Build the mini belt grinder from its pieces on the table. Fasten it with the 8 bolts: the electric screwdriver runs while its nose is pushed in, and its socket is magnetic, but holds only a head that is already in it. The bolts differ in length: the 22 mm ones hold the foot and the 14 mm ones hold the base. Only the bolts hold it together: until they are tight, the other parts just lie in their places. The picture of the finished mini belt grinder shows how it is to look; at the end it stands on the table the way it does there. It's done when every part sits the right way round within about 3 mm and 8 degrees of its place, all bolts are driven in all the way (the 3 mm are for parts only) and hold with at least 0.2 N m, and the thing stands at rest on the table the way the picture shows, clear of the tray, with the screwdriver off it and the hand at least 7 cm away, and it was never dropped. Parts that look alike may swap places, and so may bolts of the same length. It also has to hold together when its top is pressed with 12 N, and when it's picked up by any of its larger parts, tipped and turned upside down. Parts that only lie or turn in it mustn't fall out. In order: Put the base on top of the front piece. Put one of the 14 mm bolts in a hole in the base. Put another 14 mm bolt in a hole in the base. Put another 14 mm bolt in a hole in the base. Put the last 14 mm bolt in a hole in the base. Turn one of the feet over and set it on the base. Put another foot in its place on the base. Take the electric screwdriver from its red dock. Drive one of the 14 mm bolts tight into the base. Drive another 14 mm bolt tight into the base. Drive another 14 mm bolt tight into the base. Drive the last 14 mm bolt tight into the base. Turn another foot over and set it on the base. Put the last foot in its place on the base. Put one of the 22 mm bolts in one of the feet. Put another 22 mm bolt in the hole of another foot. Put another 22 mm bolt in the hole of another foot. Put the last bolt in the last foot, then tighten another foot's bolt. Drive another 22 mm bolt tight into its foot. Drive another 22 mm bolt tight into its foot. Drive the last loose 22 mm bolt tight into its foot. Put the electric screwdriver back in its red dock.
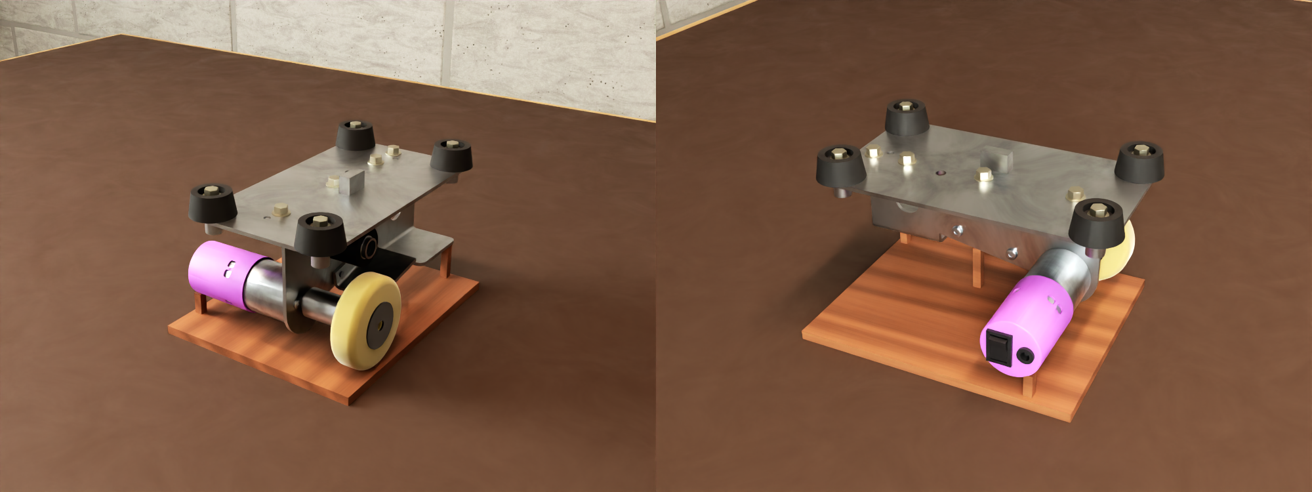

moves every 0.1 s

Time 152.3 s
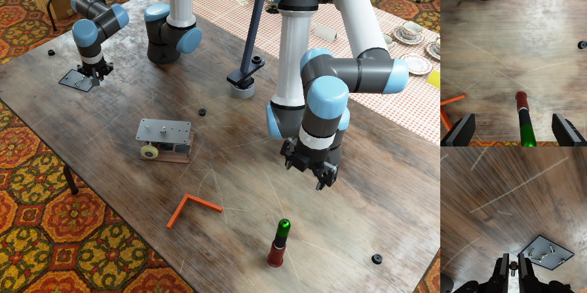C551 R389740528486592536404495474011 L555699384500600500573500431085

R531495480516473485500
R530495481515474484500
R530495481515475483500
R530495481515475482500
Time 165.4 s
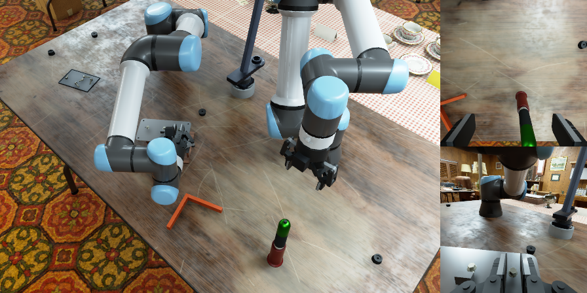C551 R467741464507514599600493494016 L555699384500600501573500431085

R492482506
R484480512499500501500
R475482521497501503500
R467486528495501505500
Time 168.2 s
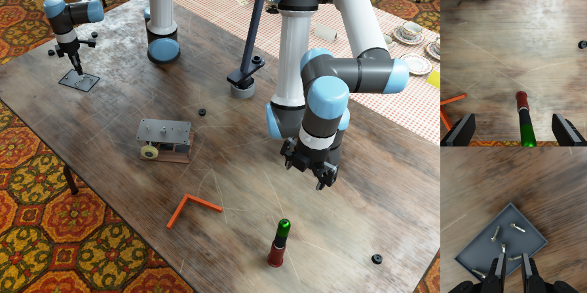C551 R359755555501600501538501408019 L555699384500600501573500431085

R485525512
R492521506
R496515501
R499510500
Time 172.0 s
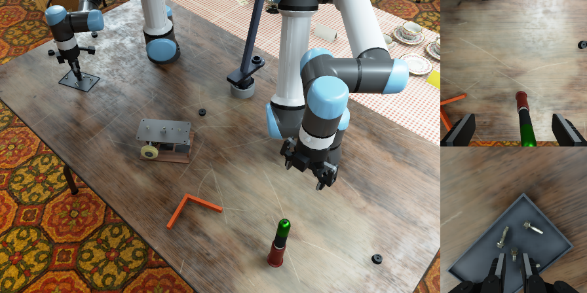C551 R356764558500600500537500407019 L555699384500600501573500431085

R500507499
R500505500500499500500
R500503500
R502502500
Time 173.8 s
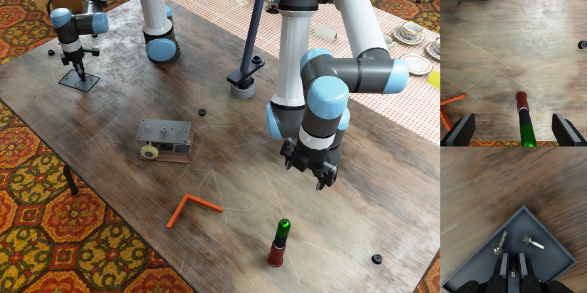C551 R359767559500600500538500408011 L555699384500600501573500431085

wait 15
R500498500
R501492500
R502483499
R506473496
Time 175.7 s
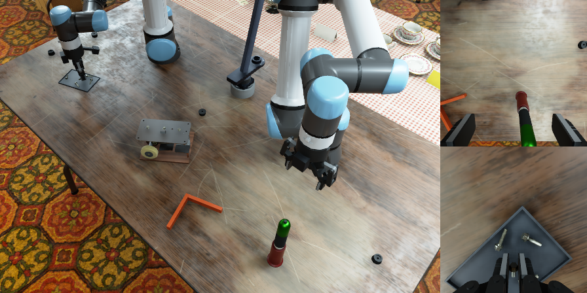C551 R359763559500600500538500408011 L555699384500600501573500431085

R513467491502498500500
R522465483504495501500
R531467477506491503500
R536472473509487504500
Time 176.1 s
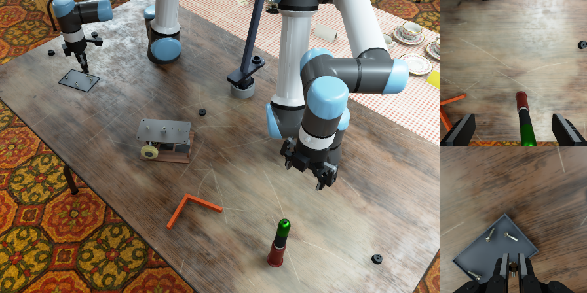C551 R369749552496600505545506411011 L555699384500600501573500431085

R538477472511485503500
R540480471514482504500
R540482470516480504500
R541485469517479502500
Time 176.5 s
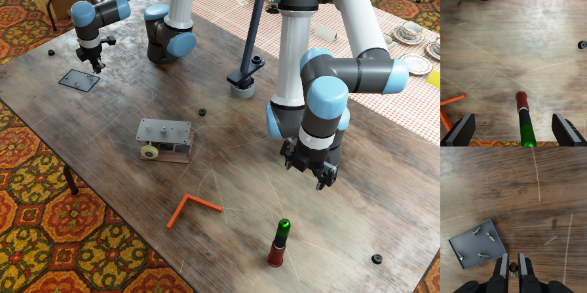C551 R385739539485596523566527429011 L555699384500600501573500431085

R541487468517480501500
R541488467518481501500
R540490468519482499500
R540491468520482498500
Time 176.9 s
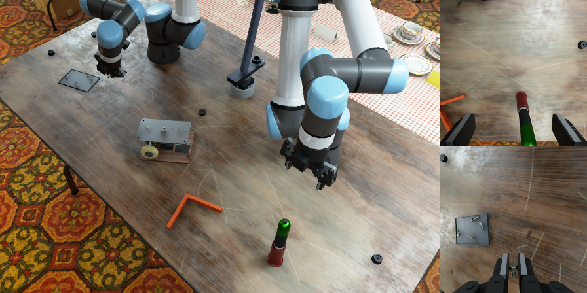C551 R403733525474587542582543462011 L555699384500600500573500431085

R541492467520483498500
R541494466520484497500
R542495466521485496500
R541496466522486495500
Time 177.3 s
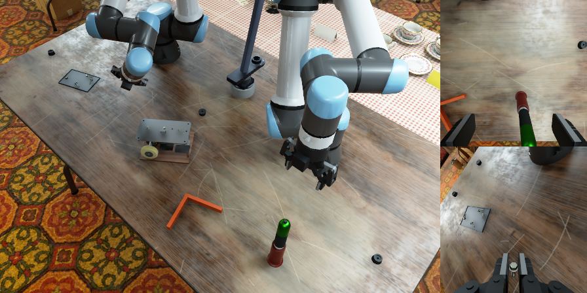C551 R421729511463573558589546498011 L555699384500600500573500431085

R540496466522487495500
R540497466523488494500
R541499466524489494500
R541501466524490494500
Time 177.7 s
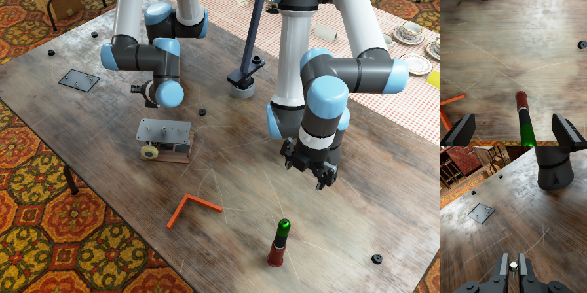C551 R438727495456554571589534529011 L555699384500600500573500431085

R540502466524491493500
R540504466523492493500
R540506466522494494500
R540508466519496495500
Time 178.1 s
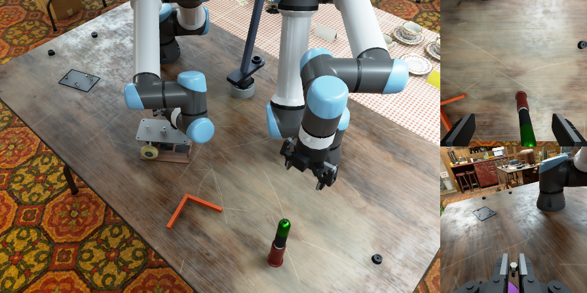C551 R456727480451535580587512548011 L555699384500600500573500431085

R539511467515497496500
R537514471511498497500
R531518477507499499500
R520521485504500500500
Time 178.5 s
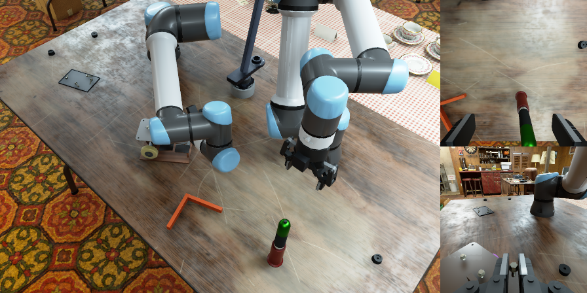C551 R472732467449525582585500552011 L555699384500600500573500431085

R510521492
R503516497
R501511499
hold
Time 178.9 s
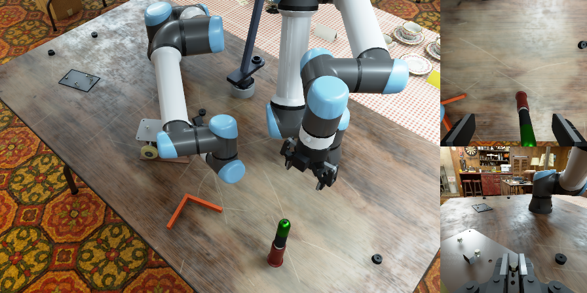C551 R474739465450524583585499552011 L555699384500600500573500431085

R500502500
hold
hold
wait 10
R500502500
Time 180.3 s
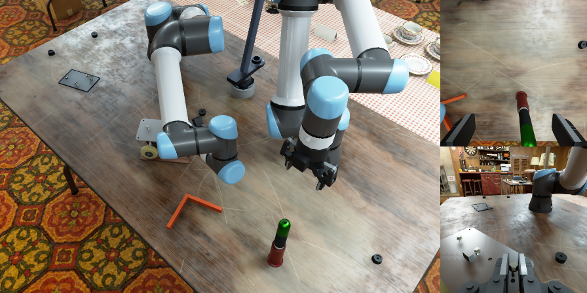C551 R474740465450524583585499552011 L555699384500600501573500431085

R500505500
R500505500
R500504500
R500503500
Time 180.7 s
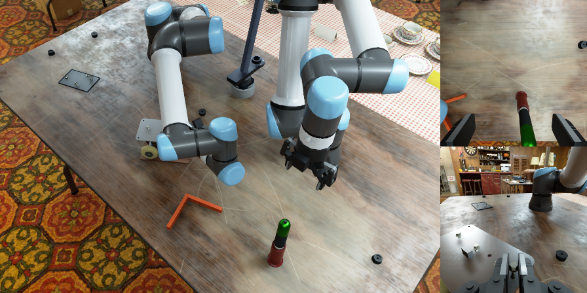C551 R474742465450524583585499552011 L555699384500600501573500431085

R500502500
R500502499
hold
hold
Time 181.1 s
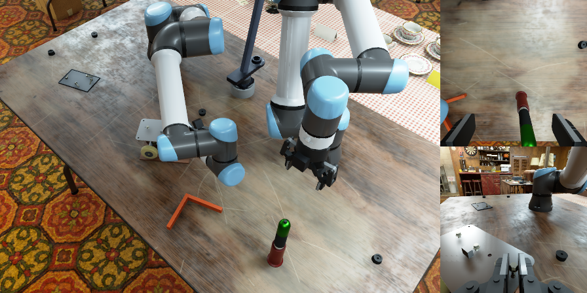C551 R474742465450523583585499552011 L555699384500600500573500431085

R500502500
hold
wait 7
R500502499
hold
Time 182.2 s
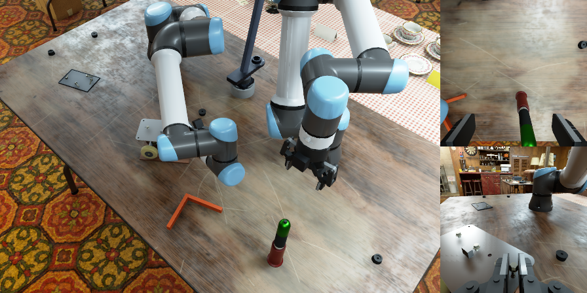C551 R474742464450524583585499552011 L555699384500600501573500431085

hold
hold
R499499500
hold
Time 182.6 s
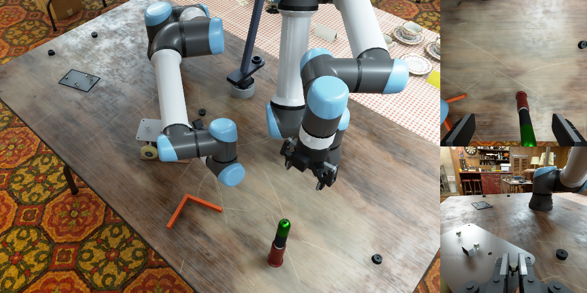C551 R474742464450524583585499552011 L555699384500600501573500431085

hold
R500500500
hold
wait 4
R500501500
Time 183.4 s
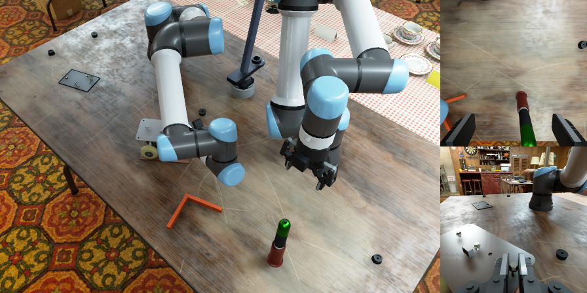C551 R474742464450524583585499552011 L555699384500600501573500431085

R500502500
R500504501
R500504501
R500502500
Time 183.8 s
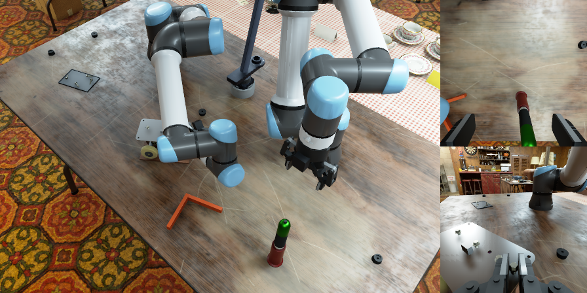C551 R474743464450524583585499552011 L555699384500600501573500431085

R500501500
hold
hold
hold
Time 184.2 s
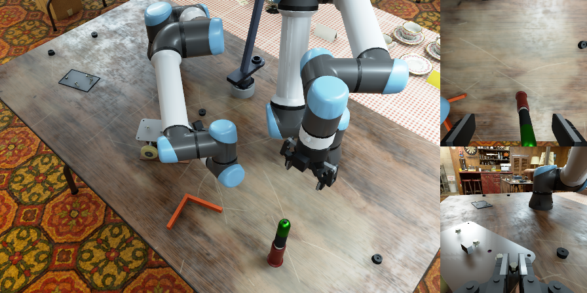C551 R474744464450524583585499552011 L555699384500600501573500431085

hold
hold
hold
hold
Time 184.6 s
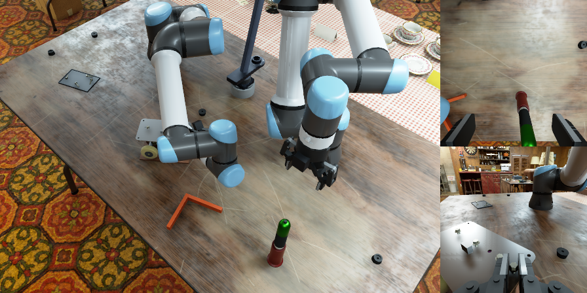C551 R474744464450524583585499552011 L555699384500600501573500431085

hold
hold
hold
hold
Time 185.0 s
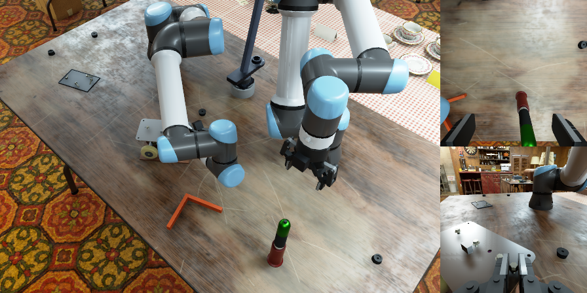C551 R474744464450524583585499552011 L555699384500600501573500431085

hold
hold
hold
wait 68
R500500500500500500514 L499500503
